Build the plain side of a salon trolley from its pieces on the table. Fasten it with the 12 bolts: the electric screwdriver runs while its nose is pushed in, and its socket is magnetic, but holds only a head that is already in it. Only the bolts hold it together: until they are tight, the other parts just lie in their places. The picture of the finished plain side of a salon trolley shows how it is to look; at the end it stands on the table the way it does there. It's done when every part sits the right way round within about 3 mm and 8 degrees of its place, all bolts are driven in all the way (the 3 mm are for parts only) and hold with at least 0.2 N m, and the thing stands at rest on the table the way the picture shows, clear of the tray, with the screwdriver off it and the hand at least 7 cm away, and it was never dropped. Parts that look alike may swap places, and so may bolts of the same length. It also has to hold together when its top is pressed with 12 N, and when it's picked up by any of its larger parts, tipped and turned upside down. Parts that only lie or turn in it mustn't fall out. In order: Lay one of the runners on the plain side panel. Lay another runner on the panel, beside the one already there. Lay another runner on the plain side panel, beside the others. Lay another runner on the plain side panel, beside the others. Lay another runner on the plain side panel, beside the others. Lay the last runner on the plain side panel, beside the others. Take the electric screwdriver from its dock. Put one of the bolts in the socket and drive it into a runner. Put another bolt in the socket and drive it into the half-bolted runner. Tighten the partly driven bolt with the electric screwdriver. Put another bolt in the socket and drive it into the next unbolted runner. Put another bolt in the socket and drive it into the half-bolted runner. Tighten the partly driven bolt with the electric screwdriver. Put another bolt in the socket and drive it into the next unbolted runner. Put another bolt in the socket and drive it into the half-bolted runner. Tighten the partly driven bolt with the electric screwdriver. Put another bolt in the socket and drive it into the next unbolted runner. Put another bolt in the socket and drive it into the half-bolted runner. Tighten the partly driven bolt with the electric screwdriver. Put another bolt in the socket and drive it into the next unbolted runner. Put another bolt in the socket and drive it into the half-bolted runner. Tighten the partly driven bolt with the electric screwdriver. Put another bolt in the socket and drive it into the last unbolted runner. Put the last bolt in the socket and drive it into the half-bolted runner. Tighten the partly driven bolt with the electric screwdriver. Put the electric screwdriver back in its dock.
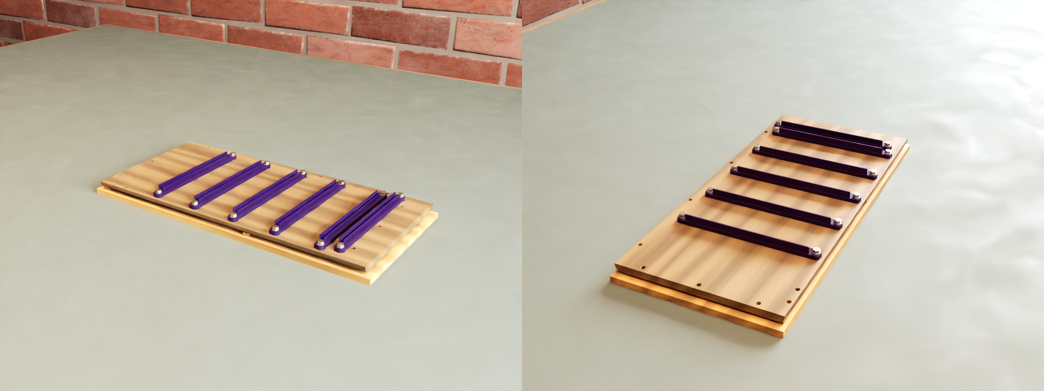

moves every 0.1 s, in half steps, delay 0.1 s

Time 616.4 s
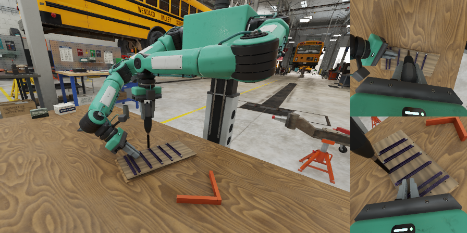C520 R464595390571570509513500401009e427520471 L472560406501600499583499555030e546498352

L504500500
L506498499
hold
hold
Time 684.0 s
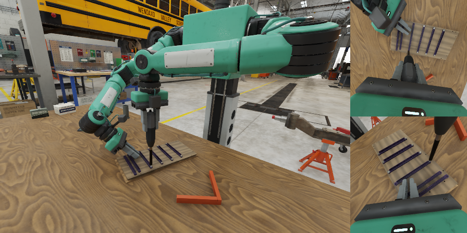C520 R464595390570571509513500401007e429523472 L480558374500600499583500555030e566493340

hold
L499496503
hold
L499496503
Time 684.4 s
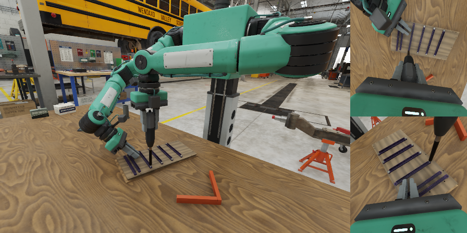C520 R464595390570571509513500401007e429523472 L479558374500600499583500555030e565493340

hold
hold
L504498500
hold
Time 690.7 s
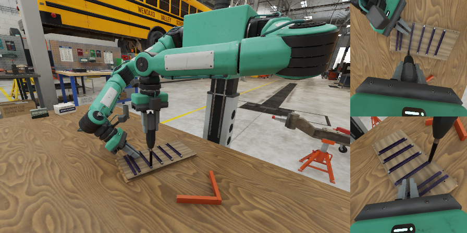C520 R464595390570570510514500401008e429523471 L480560374500600499583500555030e566494340

L500510500
L501508502
hold
hold
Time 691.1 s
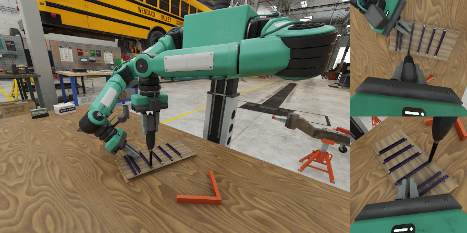C520 R464595390570570510514500401008e430523471 L480561374500600499583500555030e566494341

hold
hold
L503508501
hold
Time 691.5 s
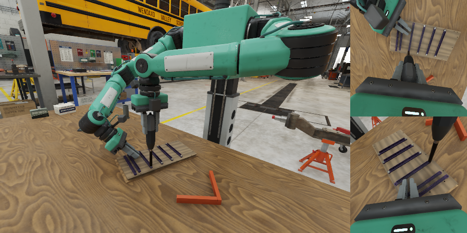C520 R464595390570570510514500401008e430523471 L480561374500600499583500555030e566495341

hold
hold
hold
hold
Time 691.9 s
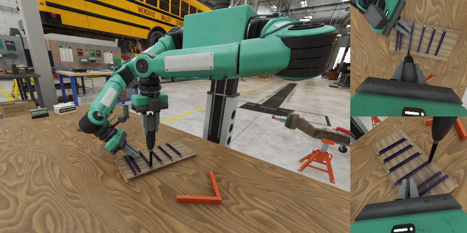C520 R464595390570570510514500401008e430523471 L480561374500600499583500555030e566495341

hold
hold
hold
hold
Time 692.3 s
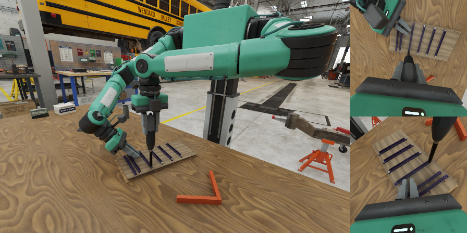C520 R464595390570570510514500401008e430523471 L480561374500600499583500555030e566495341

L501508502
hold
hold
hold
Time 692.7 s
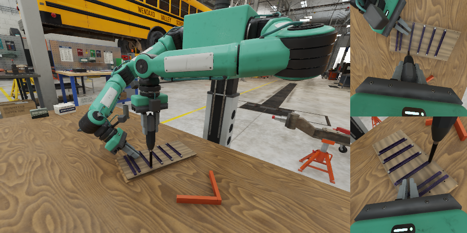C520 R464595389570570510514500401008e430523471 L480561374500600499583500555030e565495341

L502508499
hold
hold
hold
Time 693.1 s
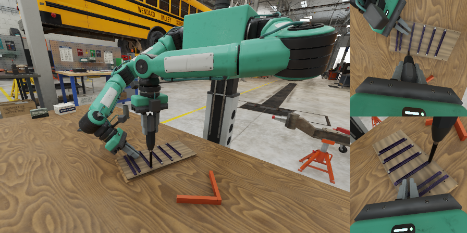C520 R464595389570570510514500401008e430523471 L480561374500600500583500555030e566495341

L503500501
L501494502
hold
hold
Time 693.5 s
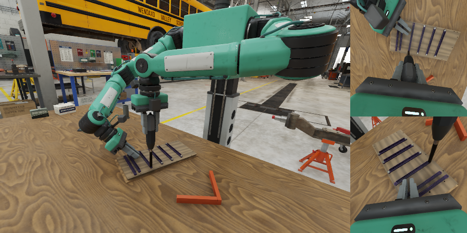C520 R464595389570570510514500401008e430523471 L480560374500600499583500555030e566494341

hold
hold
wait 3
L503494501
L503480501
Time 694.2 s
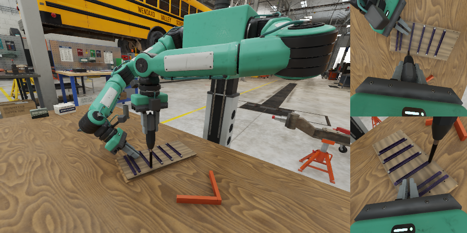C520 R464595389570570510514500401007e429523471 L480560374500600499583500555030e566494341

L502464499
L502448499
L501448502
L501460502
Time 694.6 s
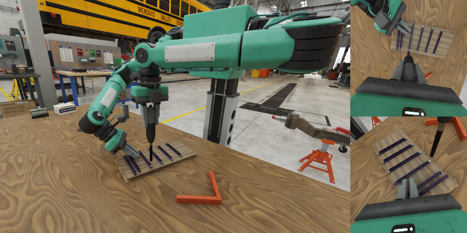C520 R464595389571570510514500401007e429523471 L480552374500600499583500555030e566491340

R503498501 L501474502
R503480501
R495458507502504504500
R476446525509510509500
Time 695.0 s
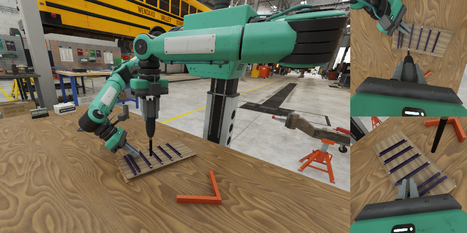C520 R464593389570571510513500401007e429523472 L480548374500600499583500555030e566488339

R459452544516518515500 L502494504
R444476560520528519500
R436494570524532522500
R433500574524534522500
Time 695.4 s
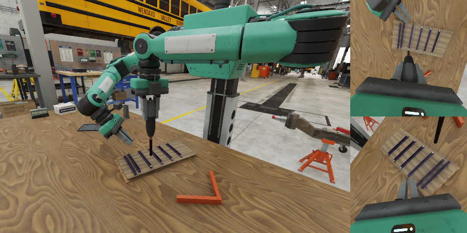C520 R452585402561579508492516402007e417514487 L480548374500600499583500555030e566488339

R433498572522536523500 L502498499
R433500572522536523500
R433500572520536524500
R432498570518538523500
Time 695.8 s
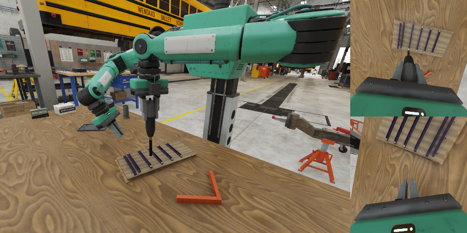C520 R438585416550586507465527410007e412509499 L480548374500600499583500555030e566488339

R432496570518538523500
R432496570515538522500
R429496569513540523500
R430498571513542523500e493468559
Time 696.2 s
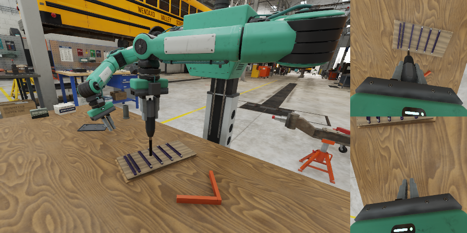C520 R423585432536593505436528429007e409502515 L480548374500600499583500555030e566488339

R432498570510542522500
R434496570508540521500
R434494570508542521500
R432494570506542522500
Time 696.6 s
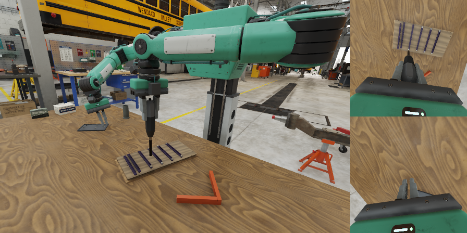C520 R407585447522597502413521455007e408495529 L480548374500600499583500555030e566489339

R433496568504542522500
R432496566503544521500
R435504560501540520500
R450528548501530515500
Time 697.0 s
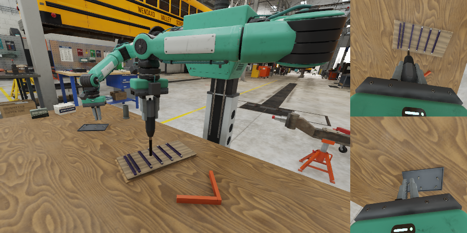C520 R391585462507600501401507487007e410490542 L480548374500600499583500555030e566489339

R470544534500520509500
R488538517500510504500
R500526504e498506486
R502510499
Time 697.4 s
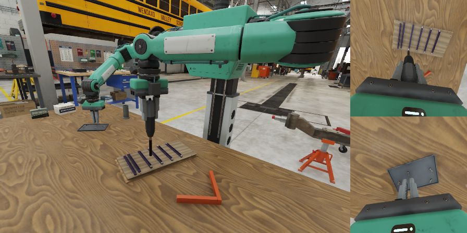C520 R385594468501600500400501500007e411491544 L479548374500600499583500555030e566488339

hold
hold
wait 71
R503500501 L502494504
R502508499499500503500 L499488516
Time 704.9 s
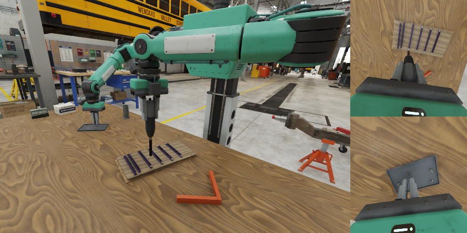C520 R385594468501600500400501500007e411491544 L480548374500600499583500555030e566488339

R501516497 L495478531
R501520497 L490468549
R501520497 L487458566
R502516499 L490454571
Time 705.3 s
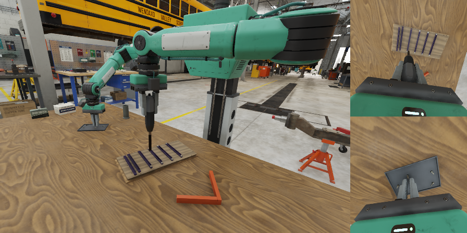C520 R385598467500600500400500500007e411493543 L478544380500600499583500555030e562487340

R503510501498502501500 L490454571
R503504501 L488456568501500502500
R503500501500500500492 L488462559
L491472542
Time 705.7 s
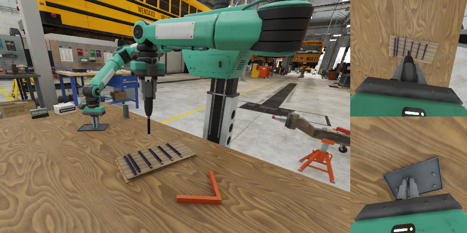C520 R385600467500600499400500501007e411494542 L474534397500600499583501555030e550483345

L497480526
L500488513
hold
hold
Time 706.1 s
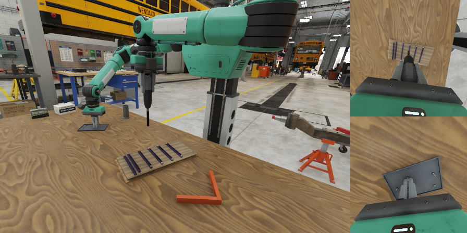C520 R385600467500600499400500501002e411494542 L473531402500600500583501555030e548482347

R503496501
R504478500
R509456496499498498500
R525442483500488491500
R548442470502476481500
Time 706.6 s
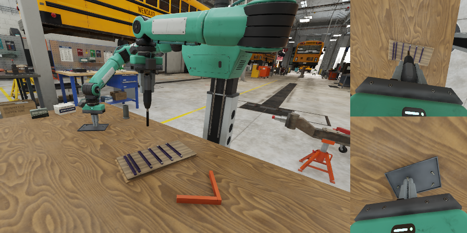C520 R385596467501600499400501500002e411492543 L473531402500600500583500555030e548482347

R569462454502466472500
R581486443499458465500
R586494439495456462500
R584494440493458461500
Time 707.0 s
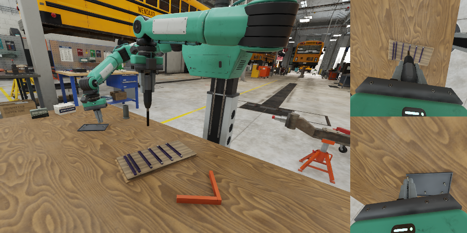C520 R399588457520598502405520475002e410493538 L473531402500600500583501555030e548482347

R584492444490458460500
R585490446487460460500e498530436
R584488444484462461500
R584488440481462460500
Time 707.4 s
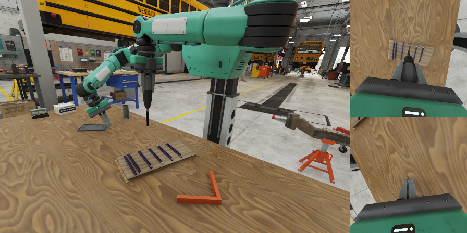C520 R417587445547588506428542445002e409500525 L473531402500600500583501555030e548482347

R585486442478464459500
R586486443477466460500
R585484442472470460500
R583484442471472458500
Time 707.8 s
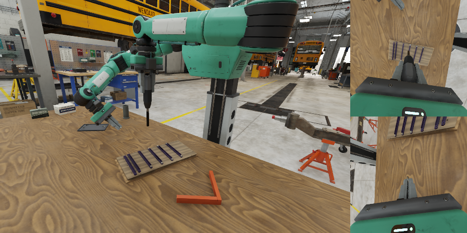C520 R435584431570571509461548422002e411509512 L473531402500600500583501555030e548482347

R580486444469474459500
R580488444467476458500
R581486443467478458500
R581486441465482459500
